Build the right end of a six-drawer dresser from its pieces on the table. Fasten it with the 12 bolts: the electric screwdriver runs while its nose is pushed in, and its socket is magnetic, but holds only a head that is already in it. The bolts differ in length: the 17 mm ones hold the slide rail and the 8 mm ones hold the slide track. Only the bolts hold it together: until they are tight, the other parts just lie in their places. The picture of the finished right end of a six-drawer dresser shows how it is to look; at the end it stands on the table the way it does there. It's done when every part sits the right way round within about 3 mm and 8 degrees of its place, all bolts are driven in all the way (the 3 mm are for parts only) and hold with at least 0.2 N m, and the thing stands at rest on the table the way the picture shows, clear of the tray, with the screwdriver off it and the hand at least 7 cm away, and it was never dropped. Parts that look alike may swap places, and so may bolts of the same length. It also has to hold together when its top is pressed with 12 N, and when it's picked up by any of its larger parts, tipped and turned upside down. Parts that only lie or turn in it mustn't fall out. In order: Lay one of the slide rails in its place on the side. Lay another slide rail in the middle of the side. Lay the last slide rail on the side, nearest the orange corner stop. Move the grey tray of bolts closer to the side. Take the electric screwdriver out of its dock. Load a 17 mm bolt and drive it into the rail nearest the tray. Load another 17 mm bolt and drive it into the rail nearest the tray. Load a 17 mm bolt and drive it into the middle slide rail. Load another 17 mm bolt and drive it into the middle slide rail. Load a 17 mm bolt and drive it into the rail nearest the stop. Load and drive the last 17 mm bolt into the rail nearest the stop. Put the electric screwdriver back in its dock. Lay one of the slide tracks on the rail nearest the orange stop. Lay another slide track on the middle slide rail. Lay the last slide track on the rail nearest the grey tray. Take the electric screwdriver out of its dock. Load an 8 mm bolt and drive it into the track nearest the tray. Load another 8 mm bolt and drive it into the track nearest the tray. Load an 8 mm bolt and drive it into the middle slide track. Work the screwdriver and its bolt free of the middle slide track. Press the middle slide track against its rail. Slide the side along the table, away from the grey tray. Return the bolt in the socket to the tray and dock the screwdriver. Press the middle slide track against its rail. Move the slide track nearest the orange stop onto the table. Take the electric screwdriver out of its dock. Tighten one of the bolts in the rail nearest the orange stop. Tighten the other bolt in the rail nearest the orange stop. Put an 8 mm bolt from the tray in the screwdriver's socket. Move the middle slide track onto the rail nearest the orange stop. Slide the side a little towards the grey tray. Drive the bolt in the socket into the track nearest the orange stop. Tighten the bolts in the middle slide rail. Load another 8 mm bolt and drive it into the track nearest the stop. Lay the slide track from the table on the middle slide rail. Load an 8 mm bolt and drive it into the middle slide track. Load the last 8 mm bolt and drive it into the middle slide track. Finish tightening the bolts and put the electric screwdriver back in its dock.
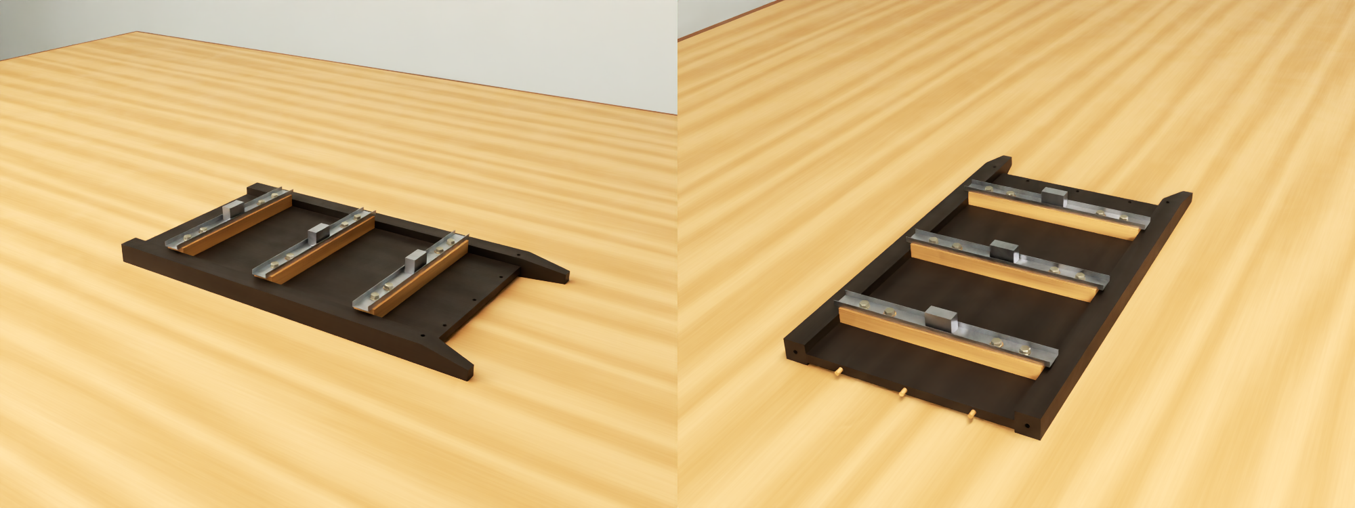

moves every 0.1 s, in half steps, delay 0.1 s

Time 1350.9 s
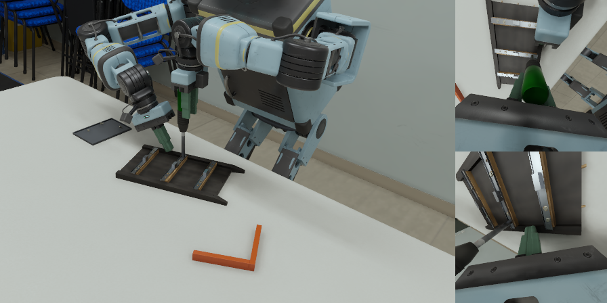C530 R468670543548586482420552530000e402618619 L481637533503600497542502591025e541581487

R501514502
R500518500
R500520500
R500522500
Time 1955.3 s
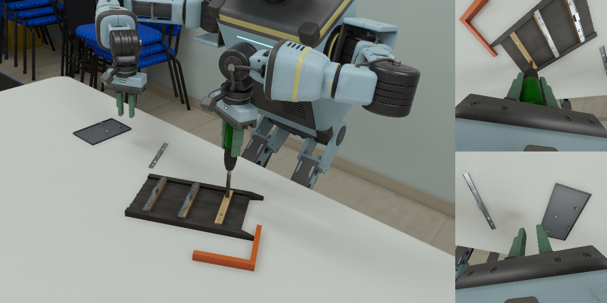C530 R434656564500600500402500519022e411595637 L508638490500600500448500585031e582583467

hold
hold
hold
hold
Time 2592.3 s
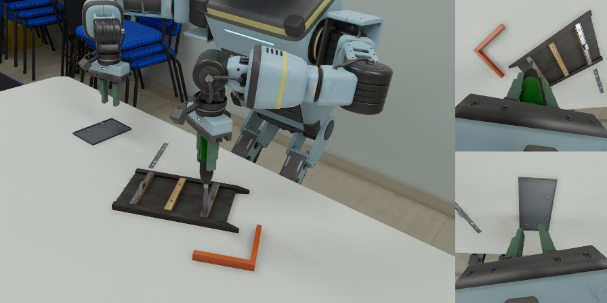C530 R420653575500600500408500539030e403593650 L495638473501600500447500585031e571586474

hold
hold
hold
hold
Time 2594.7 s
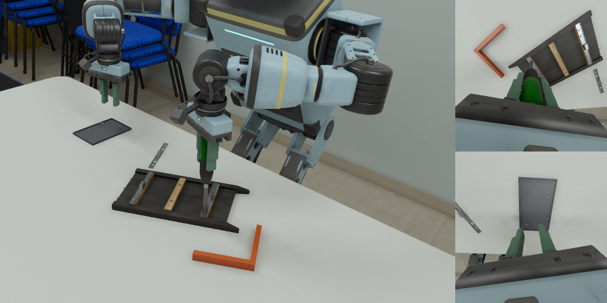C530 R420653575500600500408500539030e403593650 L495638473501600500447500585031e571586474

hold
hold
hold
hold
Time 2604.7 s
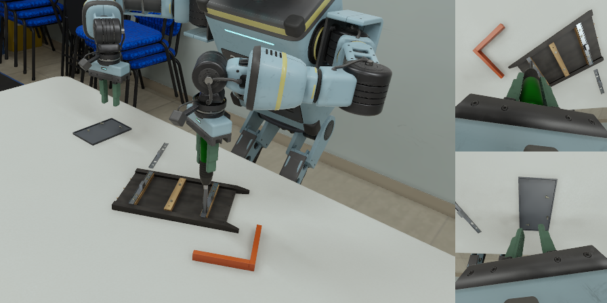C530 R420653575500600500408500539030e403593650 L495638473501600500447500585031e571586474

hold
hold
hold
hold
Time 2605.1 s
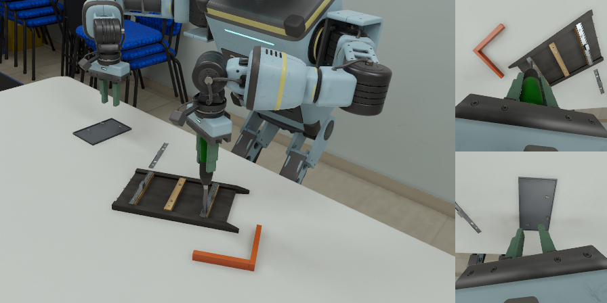C530 R420653575500600500408500539030e403593650 L495638473501600500447500585031e571586474

hold
hold
hold
hold
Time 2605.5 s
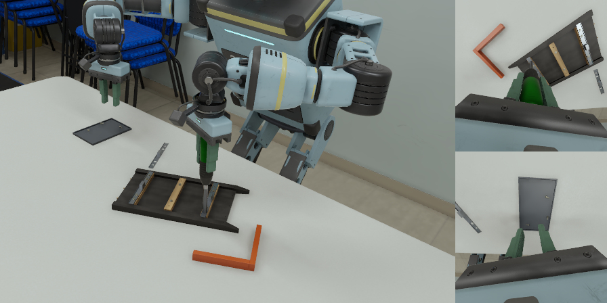C530 R420653575500600500408500539030e403593650 L495638473501600500447500585031e571586474

L500498500
L501498502497500502500
L502498509491500502500
L501498517482500504500
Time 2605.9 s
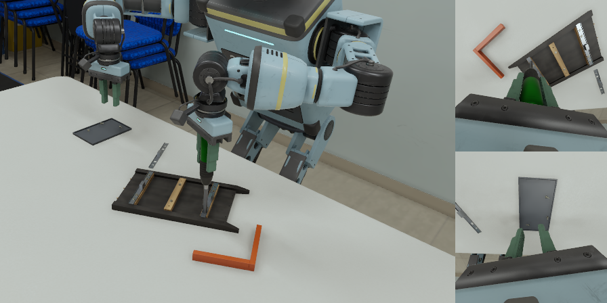C530 R420653575500600500408500539030e403593650 L495638473500600499447501585031e572586474

L502500526475500504500
L506502531471500508500
L509504534468502507500e506484501
L509506534469500506500
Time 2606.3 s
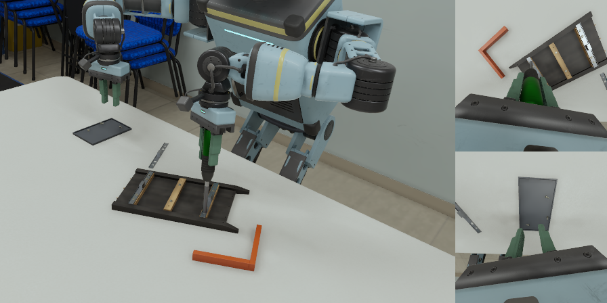C530 R420653575500600500408500539030e403593650 L496639479497598480447516583031e573585474

L507508535469500506500
L507508532471500505500
L505506526480500503500
L501500517487500503500
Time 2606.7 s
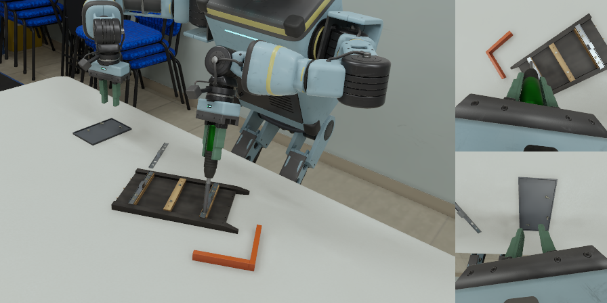C530 R420653575500600500408500539030e403593650 L497641486492590458446532578031e571583474

L500496510
L500490503
L502482499502500499500
L499478496504500499500
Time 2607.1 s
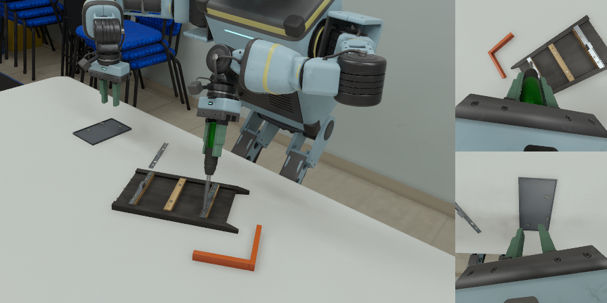C530 R420653575500600500408500539030e403593650 L497640488492589455446534577031e569582475

L487480493509500498500
L471482492516500498500
L451478490525500496500
L435470485531500494500e457490510
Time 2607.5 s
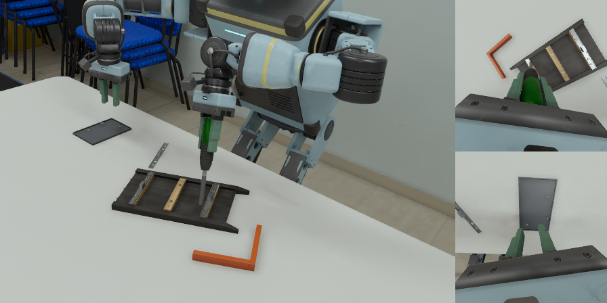C530 R420653575500600500408500539030e403593650 L493636486493593463447528580031e568581475

L428468483535500493500
L428470480538500493500
L435480482536500495500
L448490485528500496500
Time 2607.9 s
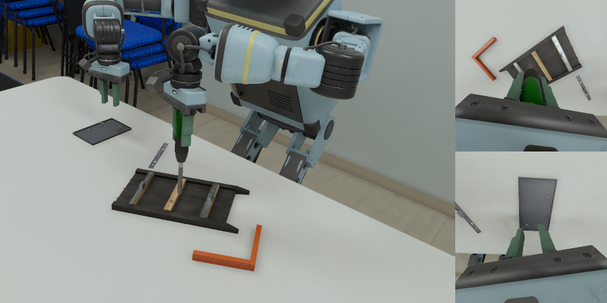C530 R420653575500600500408500539030e403593650 L478630482499600490448508585031e557580478

L470512491514500499500
L489524496504500499500
L500518500
hold
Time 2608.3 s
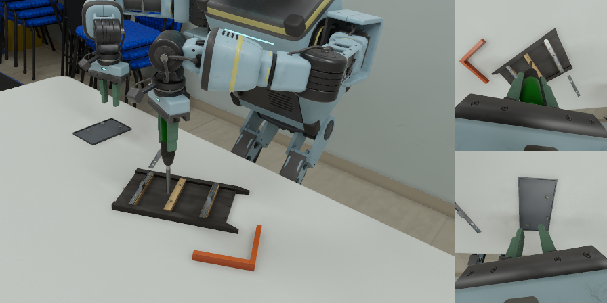C530 R420653575500600500408500539030e403593650 L473632481501600500448500585031e549583481

L500498500
hold
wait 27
L504504502
L511510507
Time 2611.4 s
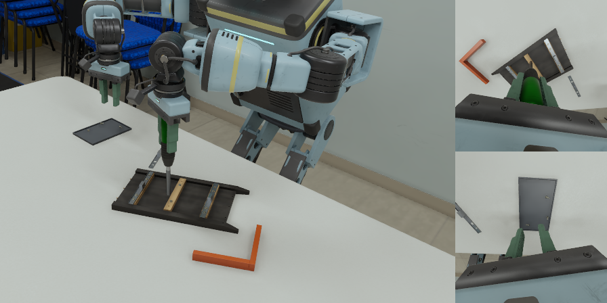C530 R420653575500600500408500539030e403593650 L473633481500600500448500585031e549584480

L511514507
L505516504
L501514502
L500508500
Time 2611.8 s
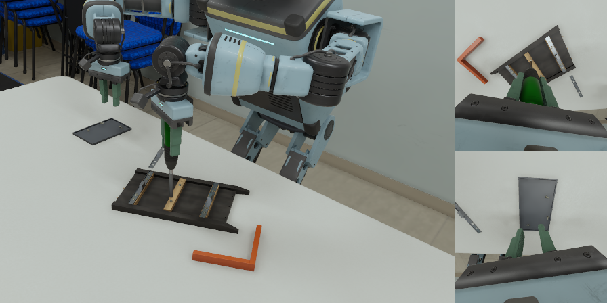C530 R420653575500600500408500539030e403593650 L474636482500600500448500585031e551585480

L500502500e500494500
L500502500
hold
hold
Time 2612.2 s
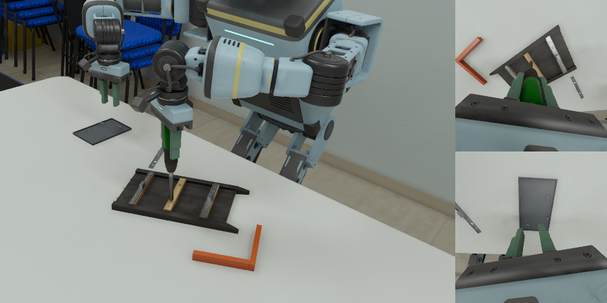C530 R420653575500600500408500539030e403594650 L474637482501600500448500585031e551585480

hold
L500498500
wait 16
L499500498
L500502497
L502502499
hold
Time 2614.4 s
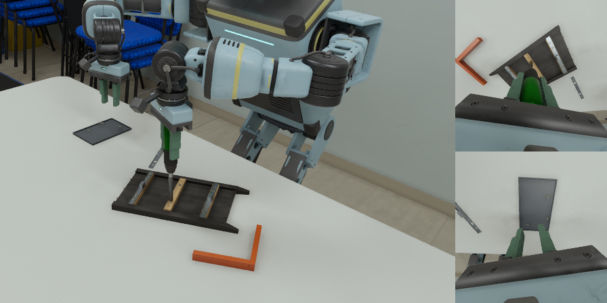C530 R420653575500600500408500539030e403594650 L474638481500600500448500585031e551586480

hold
hold
hold
hold
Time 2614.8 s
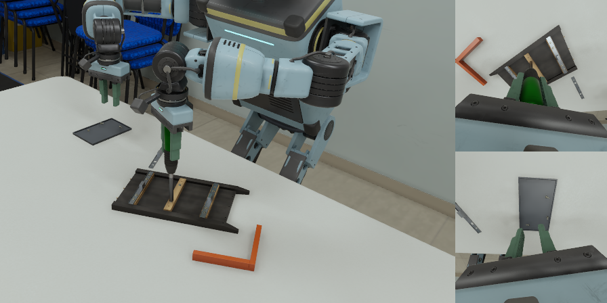C530 R420653575500600500408500539030e403594650 L474638481500600500448500585031e551586479

hold
hold
L500500500
L500502500
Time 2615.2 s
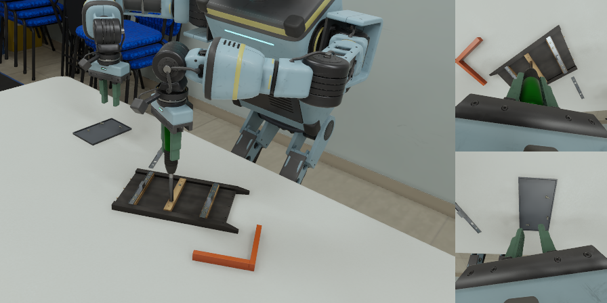C530 R420653575500600500408500539030e403594650 L474638481500600500448500585031e551586479

hold
L500504500
hold
hold
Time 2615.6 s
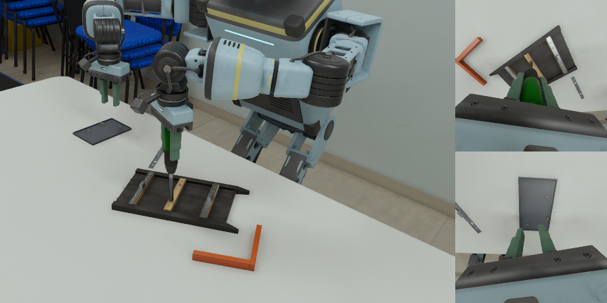C530 R420653575500600500408500539030e403594650 L474638481500600500448500585031e551586479

hold
hold
hold
hold
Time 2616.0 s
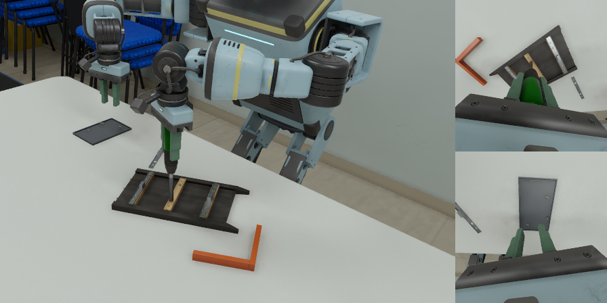C530 R420653575500600500408500539030e403594650 L474638481500600500448500585031e551586479

hold
hold
hold
hold
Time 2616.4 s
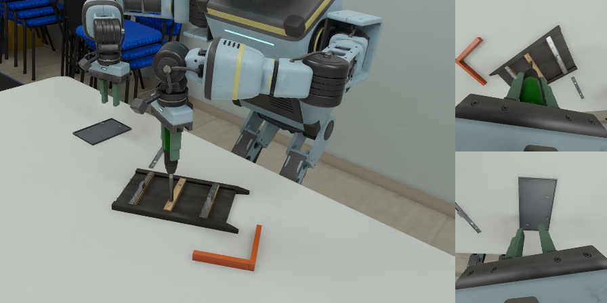C530 R420653575500600500408500539030e403594650 L474638481500600500448500585031e551586479

hold
hold
hold
hold
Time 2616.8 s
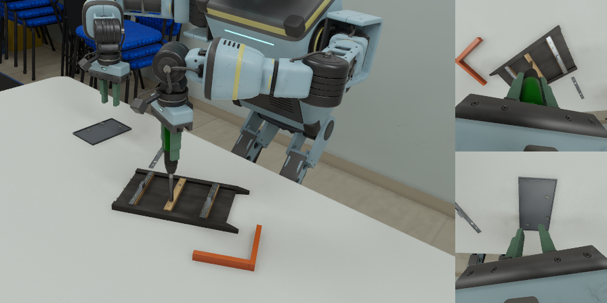C530 R420653575500600500408500539030e403594650 L474638481500600500448500585031e551586479

hold
hold
hold
hold
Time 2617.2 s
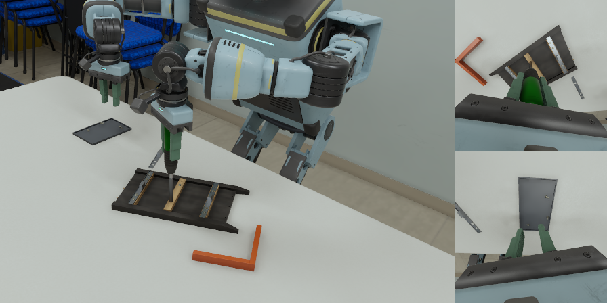C530 R420653575500600500408500539030e403594650 L474638481500600500448500585031e551586479

hold
hold
hold
hold
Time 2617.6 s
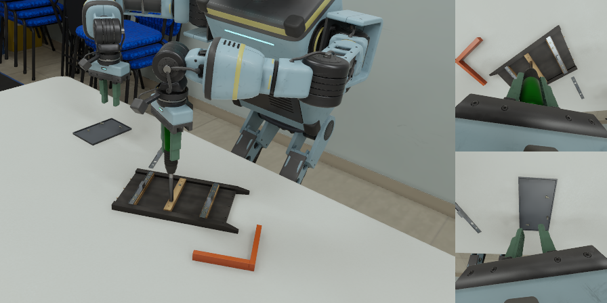C530 R420653575500600500408500539030e403594650 L474638481500600500448500585031e551586479

L500506500
L500508500
L500510500
L500510500
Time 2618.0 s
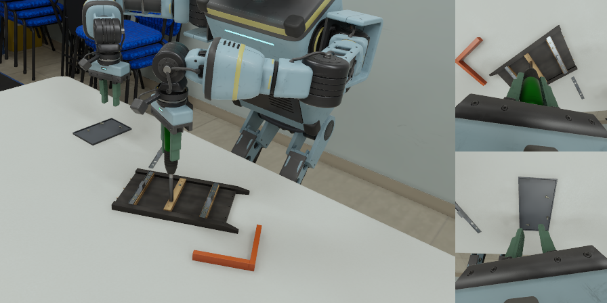C530 R420653575500600500408500539030e403594650 L474638481500600500448500585031e551586479

L500512500
hold
L502512499
hold
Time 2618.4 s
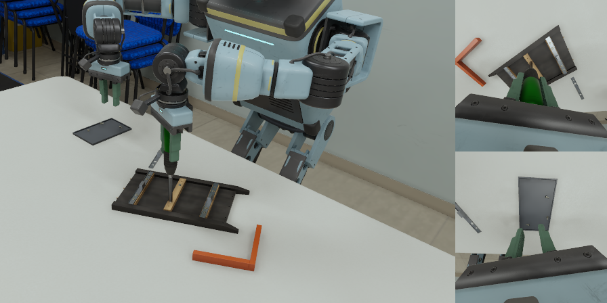C530 R420653575500600500408500539030e403594650 L474639481500600500448500585031e551586479

hold
L502508499
hold
hold
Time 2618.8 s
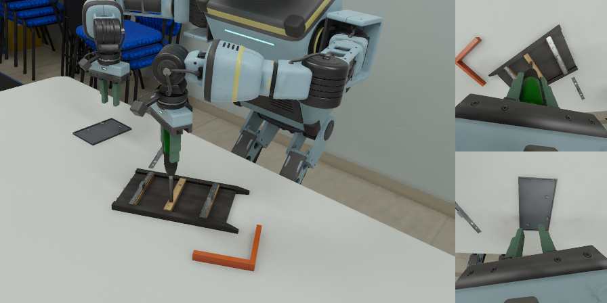C530 R420653575500600500408500539030e403594650 L474639481500600500448500585031e551587479

L499510498
hold
L500508497
hold
